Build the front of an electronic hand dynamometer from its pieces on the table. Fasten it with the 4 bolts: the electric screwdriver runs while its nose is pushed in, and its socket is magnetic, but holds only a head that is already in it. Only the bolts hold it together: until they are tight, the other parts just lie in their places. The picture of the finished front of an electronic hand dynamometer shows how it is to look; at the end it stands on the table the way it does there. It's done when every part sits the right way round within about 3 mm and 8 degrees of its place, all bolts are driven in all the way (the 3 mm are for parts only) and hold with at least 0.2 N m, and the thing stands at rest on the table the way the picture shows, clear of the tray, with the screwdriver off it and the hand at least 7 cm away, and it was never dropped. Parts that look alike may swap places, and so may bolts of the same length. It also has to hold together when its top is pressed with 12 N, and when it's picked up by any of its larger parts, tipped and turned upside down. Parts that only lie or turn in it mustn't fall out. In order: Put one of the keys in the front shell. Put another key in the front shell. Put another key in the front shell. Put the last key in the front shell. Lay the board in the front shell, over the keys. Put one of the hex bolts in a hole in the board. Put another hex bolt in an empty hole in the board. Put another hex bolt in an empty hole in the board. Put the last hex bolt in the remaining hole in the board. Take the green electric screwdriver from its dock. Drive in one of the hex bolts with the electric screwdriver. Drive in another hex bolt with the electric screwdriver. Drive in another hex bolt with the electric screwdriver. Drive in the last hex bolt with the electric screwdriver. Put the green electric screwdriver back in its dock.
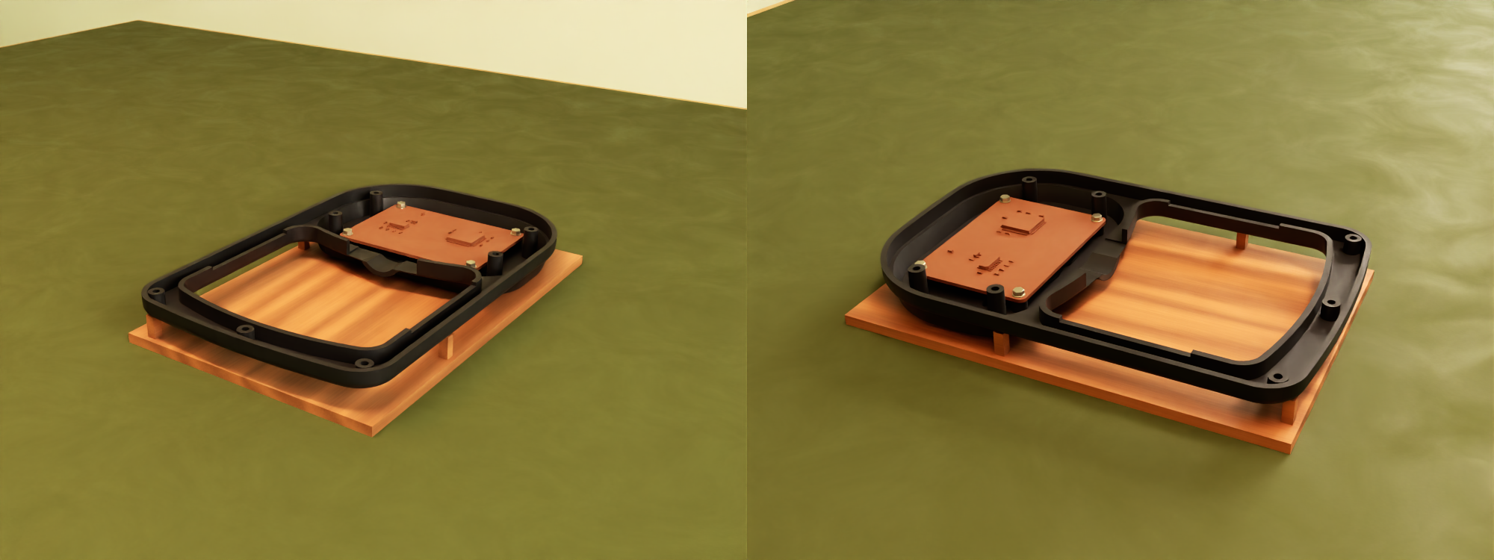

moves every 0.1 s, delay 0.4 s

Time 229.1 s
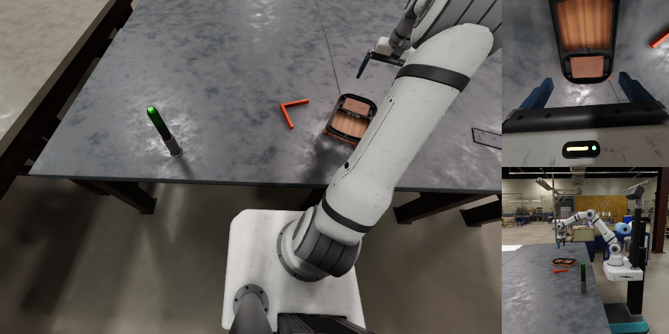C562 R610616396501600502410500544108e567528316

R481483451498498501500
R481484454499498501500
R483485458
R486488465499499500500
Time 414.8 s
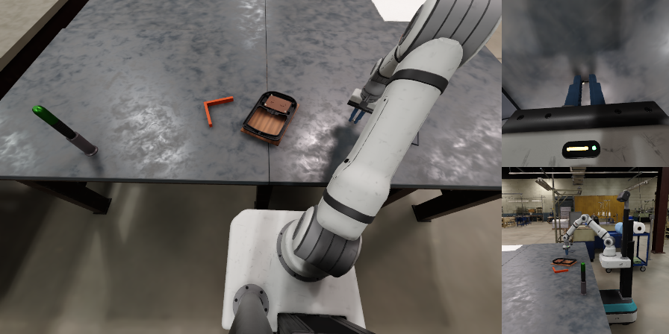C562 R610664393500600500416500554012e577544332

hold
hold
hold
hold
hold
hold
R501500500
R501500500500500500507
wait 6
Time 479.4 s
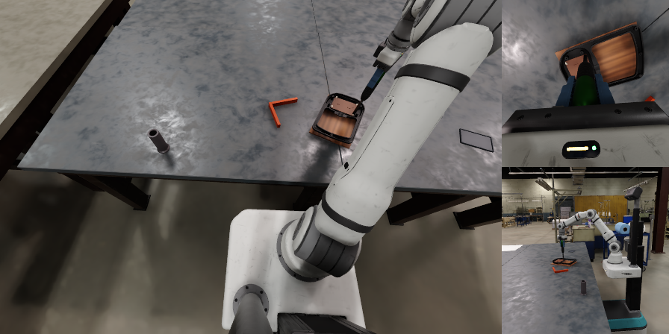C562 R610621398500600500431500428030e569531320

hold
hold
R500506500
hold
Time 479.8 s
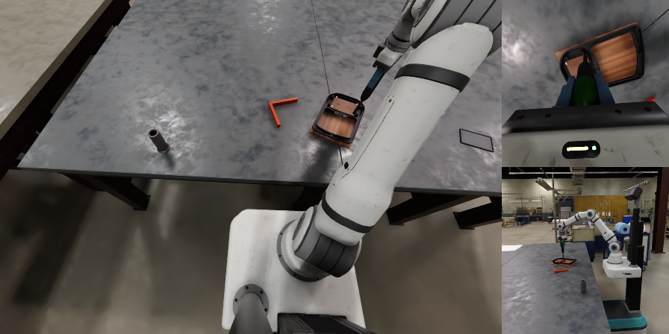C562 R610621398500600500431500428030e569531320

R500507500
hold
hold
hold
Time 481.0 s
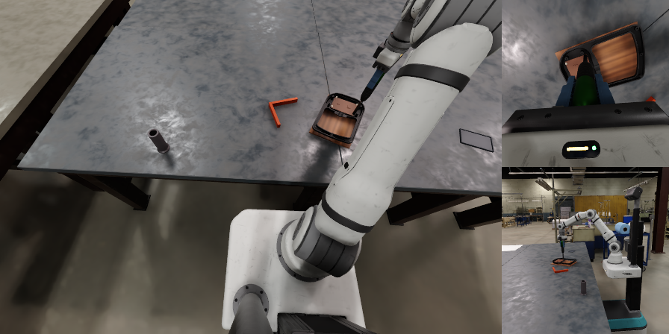C562 R610621398500600500431500428030e569531320

hold
hold
hold
hold
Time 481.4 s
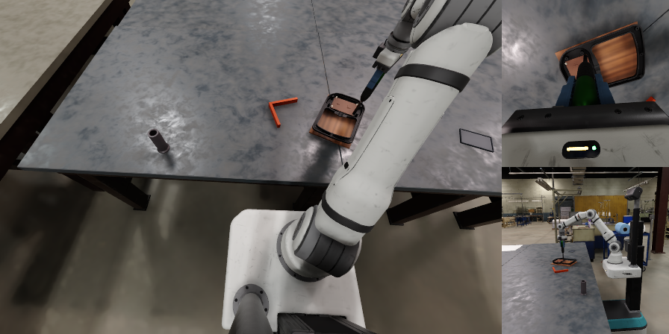C562 R610621398500600500431500428030e569531321

hold
hold
hold
hold
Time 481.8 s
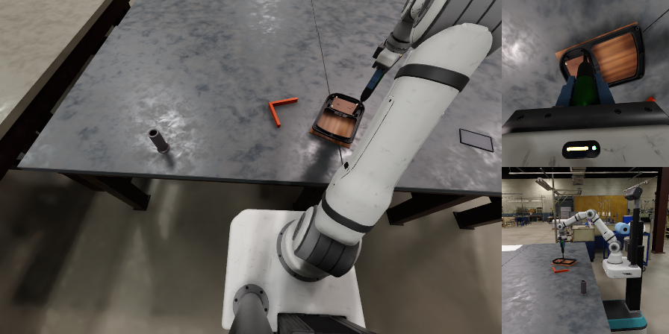C562 R610621398500600500431500428030e569531321

R500507499
hold
hold
R500506500
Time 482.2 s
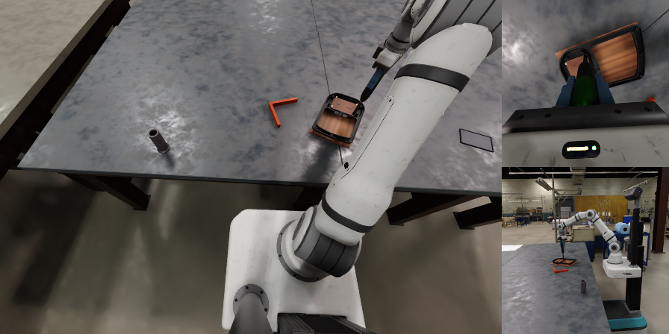C562 R610622398500600500431500428030e569531321

hold
R500506500
hold
R500506500
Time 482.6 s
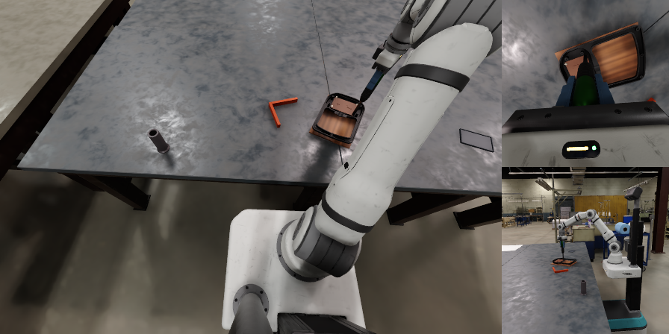C562 R610622398500600500431500427030e569531320

hold
hold
R500507500
hold
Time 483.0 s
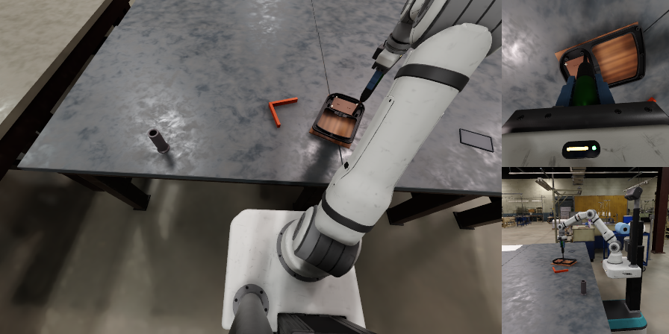C562 R610622398500600500431500428030e569531321

hold
hold
hold
hold
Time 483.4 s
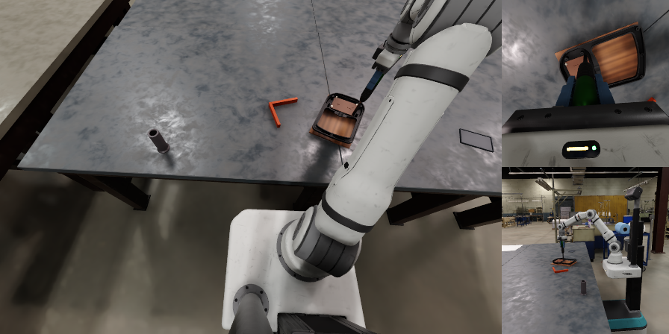C562 R610622398500600500431500428030e569531321

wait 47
R500506500
R500503500
R499501500499500499500
R498500502498500498500
R496500504497500497500
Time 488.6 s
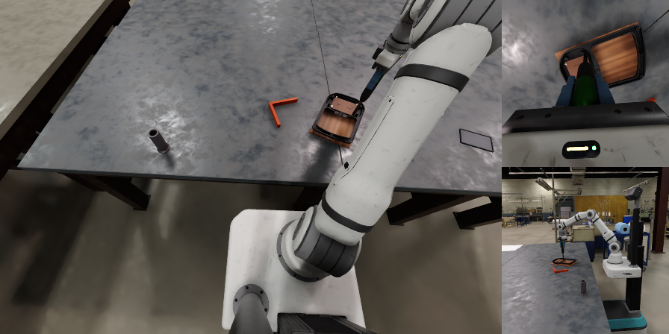C562 R610622398500600500431500428030e569531321

R494502507495500495500
R492502509493500494500
R490503511492500493500
R489504511491500492500
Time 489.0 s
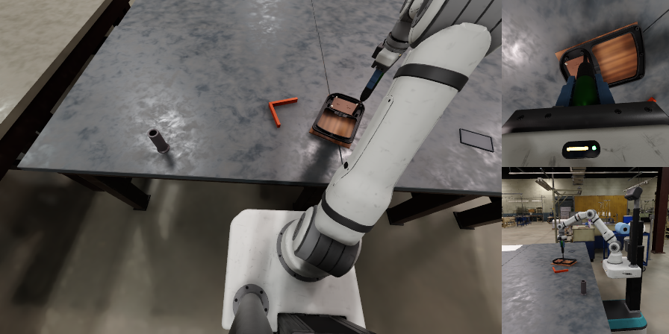C562 R609621398502600498431500428030e568532322

R489505511491500492500
R490505511492500493500
R491506510492500494500
R491506509493500494500
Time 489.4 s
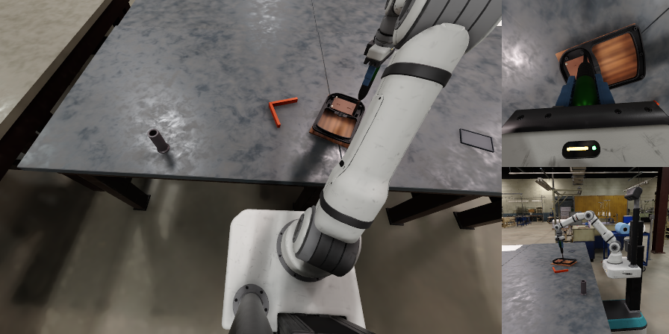C562 R605622403513598486431499428030e565536329

R493506508494500495500
R495504505496500496500
R497501503498500498500
R499498501499500499500
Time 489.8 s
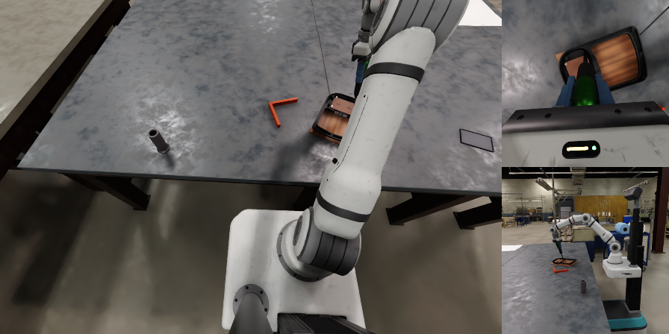C562 R601623407522594475430497428030e561543337

R500493500
R502487500501500502500
R507481500505500504500
R513480500508500507500
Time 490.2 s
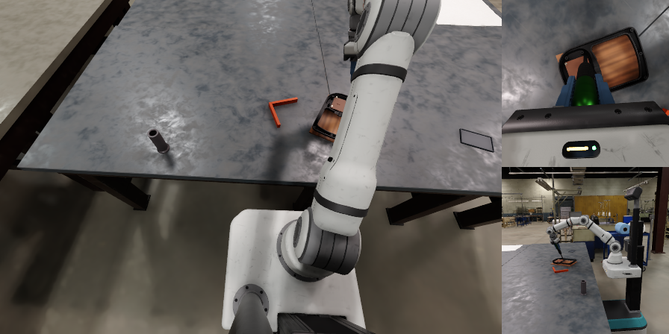C562 R599624409527591470430497428030e560546340

R520482500511500510500
R523486501513500511500
R525491502513500512500
R523496503512500511500
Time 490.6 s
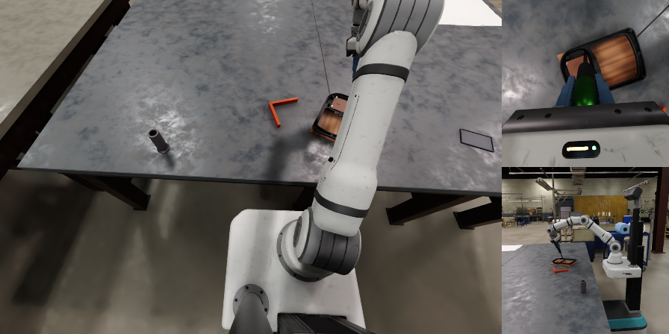C562 R601619409524594474430497428030e562543336

R520503507510500508500
R514507508507500505500
R507508505
R503507502501500501500
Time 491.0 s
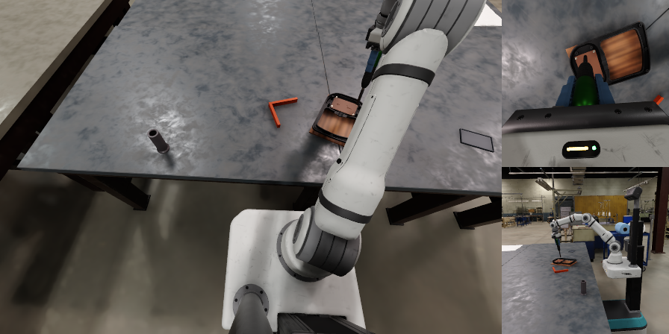C562 R612614410505600493431499428030e570540331

hold
R500500499
hold
hold
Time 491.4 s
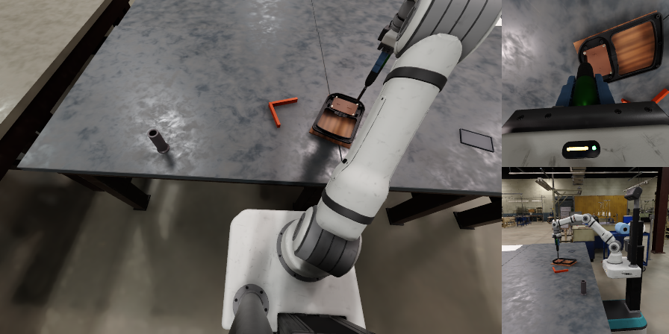C562 R616617412501600499431500428030e574542331

R500499500
hold
hold
hold
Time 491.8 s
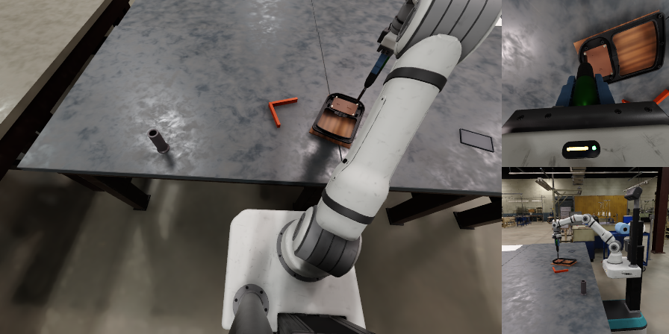C562 R616618412500600500431500428030e574542331

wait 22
R501500499
R502501498
R503501497
R503500497
R502500498
hold
R500500499
R500500499
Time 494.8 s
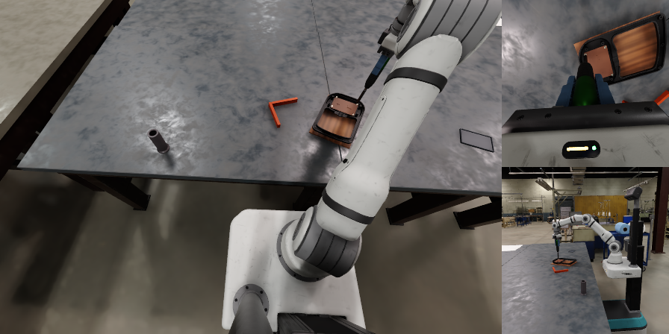C562 R617619412500600500431500428030e574542331

R500500500
R500500500
hold
R500500499
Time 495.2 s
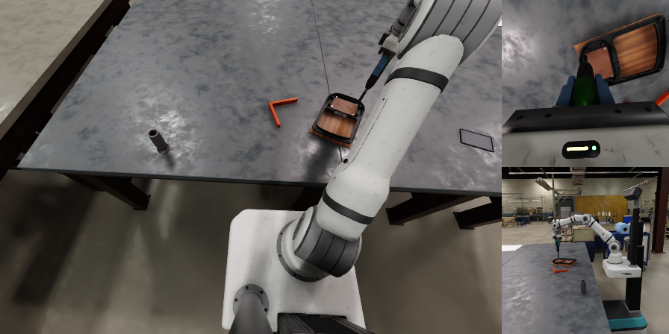C562 R617619411500600500431500428030e574542330

hold
hold
hold
hold
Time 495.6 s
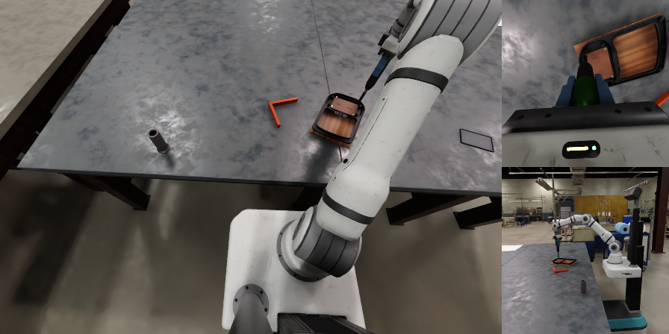C562 R617620411500600500431500428030e575542331

hold
hold
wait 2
R500502500
R500505500
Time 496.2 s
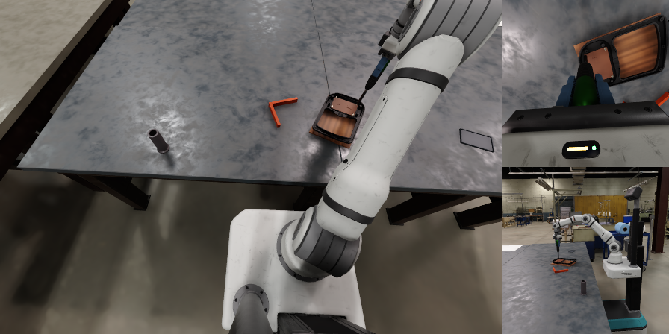C562 R617620411500600500431500428030e575542331

R500507500
R500508500
hold
hold
R500505500
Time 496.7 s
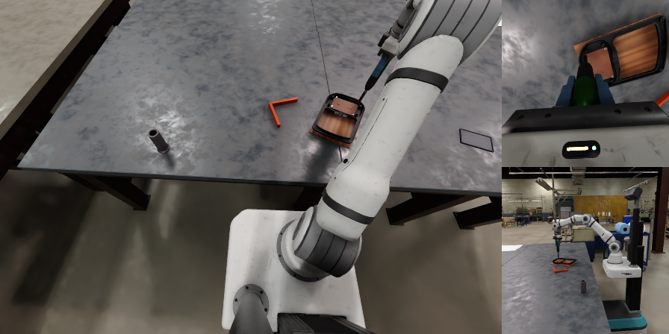C562 R617621411500600500431500428030e575542331

R500506500
hold
R500506500
R500507500
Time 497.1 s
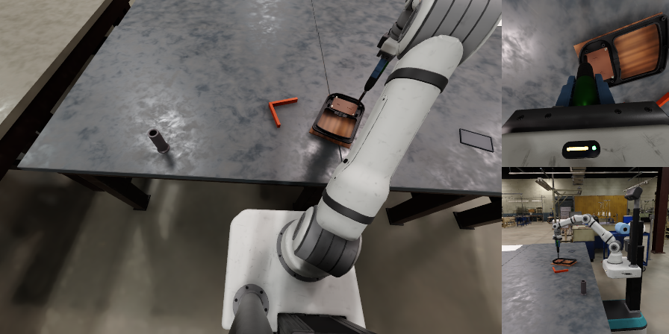C562 R617621411500600500431500428030e575542331

hold
hold
hold
hold
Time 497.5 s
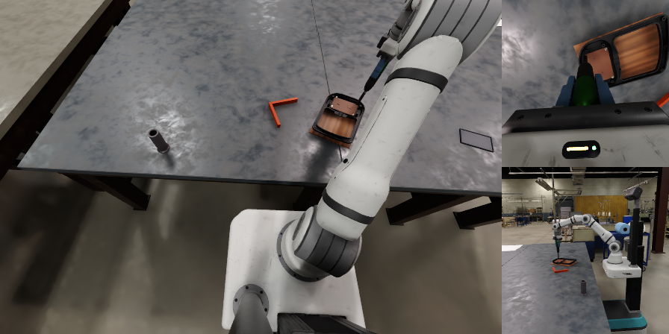C562 R617621412500600500431500428030e575542331

hold
hold
hold
hold
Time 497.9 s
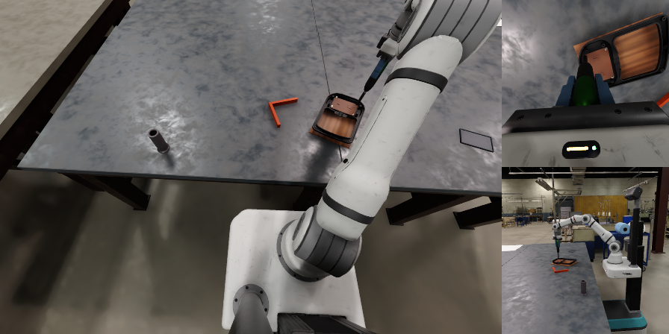C562 R617622412500600500431500428030e575542331

hold
R500507500
hold
hold
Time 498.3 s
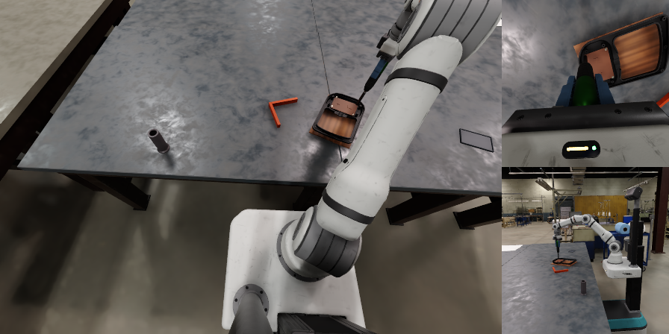C562 R617622411500600500431500428030e575542331

hold
R500507500
R499507501
hold
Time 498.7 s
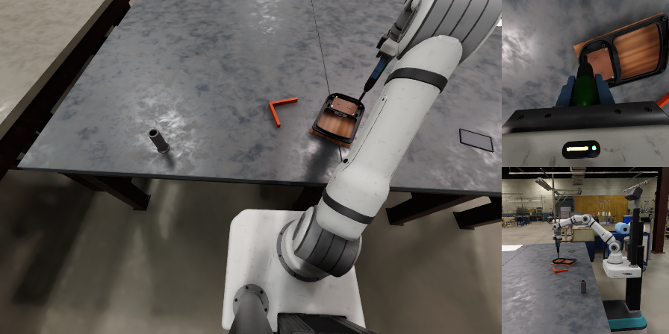C562 R617622412500600500431500428030e575542331

hold
R500508500
hold
R500507500
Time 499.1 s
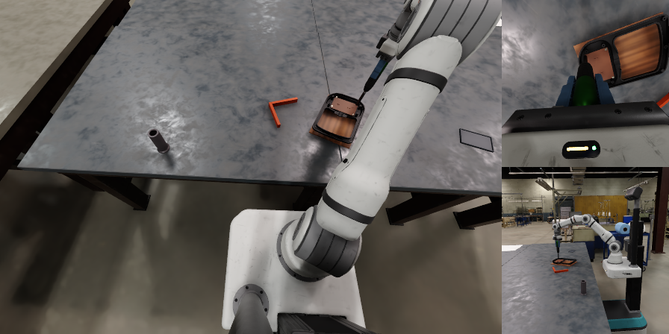C562 R617622412501600500431500428030e575543332

hold
hold
R500507500
hold
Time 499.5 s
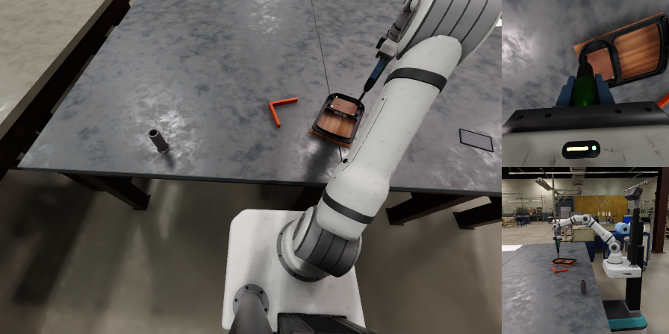C562 R617622412501600500431500428030e575543332

hold
R500508500
hold
hold
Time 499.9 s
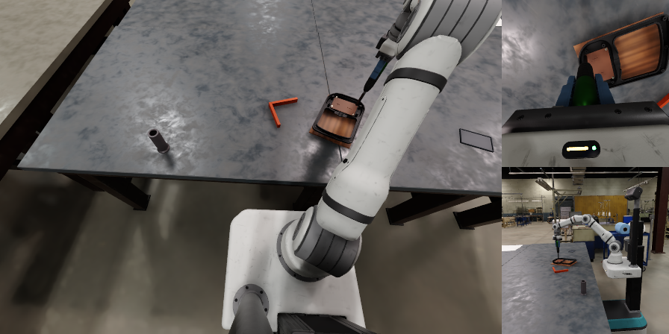C562 R617622412501600500431500428030e575543332

hold
hold
hold
hold
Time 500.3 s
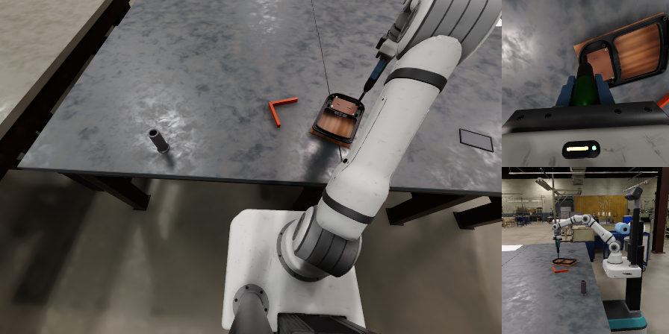C562 R617622412501600500431500428030e575543332

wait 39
R500507500
R500505500
R499502500
R498500501499500499500
R495501502498500497500
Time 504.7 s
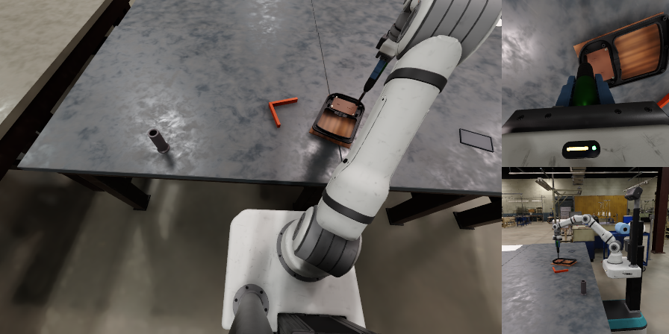C562 R617622412501600500431500428030e575543332

R492502504496500495500
R490502506495500493500
R488503507494500492500
R487504508494500491500
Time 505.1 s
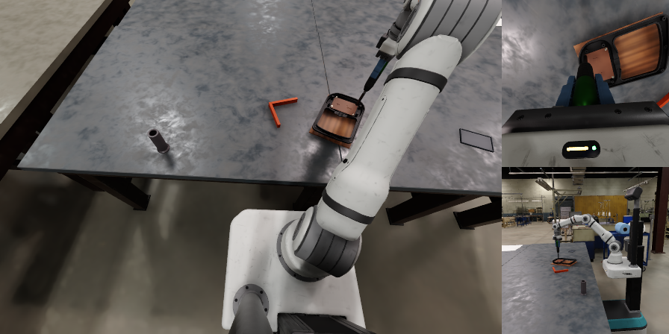C562 R617621412502600499431501428030e574542332

R487505508494500491500
R487506508494500491500
R487506508494500492500
R488506508494500492500
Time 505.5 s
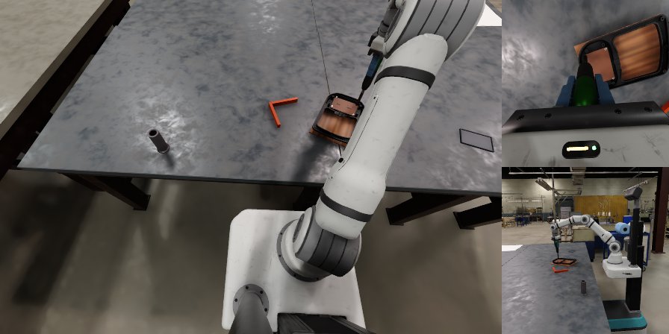C562 R612621414514599492431503428030e569544336

R490506506495500493500
R492505505496500495500
R495502503498501497500
R497499501
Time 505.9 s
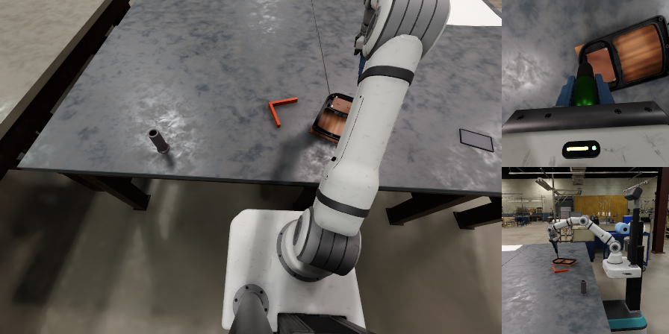C562 R607623418527595482432506427030e563549342

R499495500500500501500
R499490500
R499483501502500503500
R496478501505500507500
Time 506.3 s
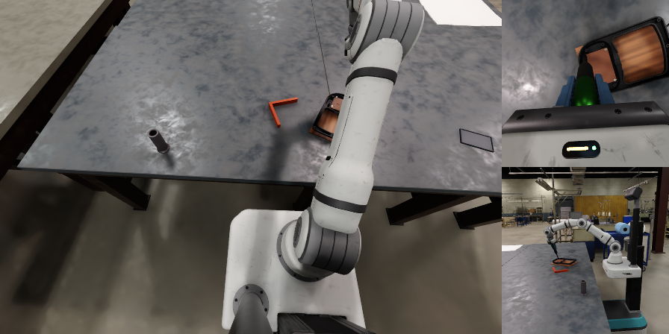C562 R604624420535591477432508427030e561552344

R494478501507500511500
R493484502509500513500
R493490502509500515500
R493494502510500515500
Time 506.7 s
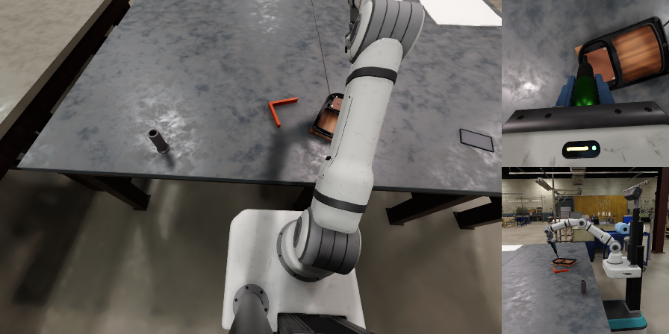C562 R604619420531593479432507427030e561549342

R491500504508500512500
R488507506506500509500
R489510505503500505500
R495509502
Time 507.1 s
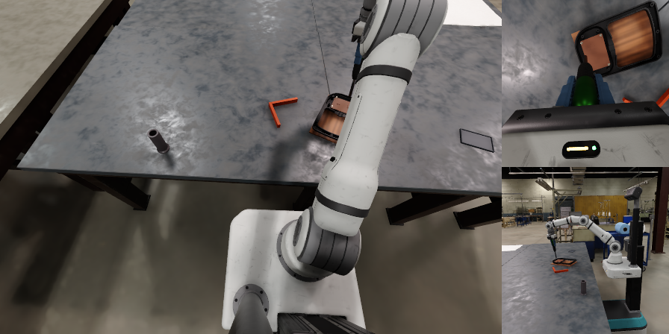C562 R600614421512599492431502428030e565545337

R499504500
R500501500
hold
hold
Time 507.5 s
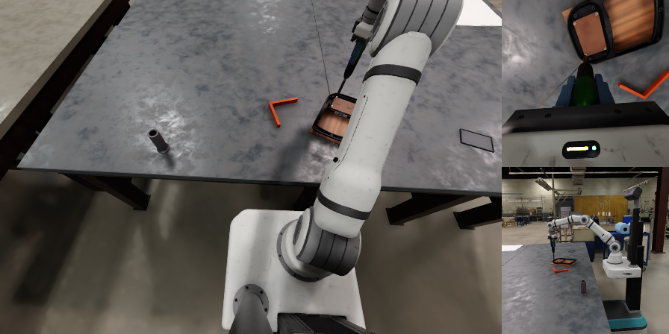C562 R596617423501600499431500428030e565544337

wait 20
R500499499
R500500499
R501501498
R501501498
R501501498
R501500499
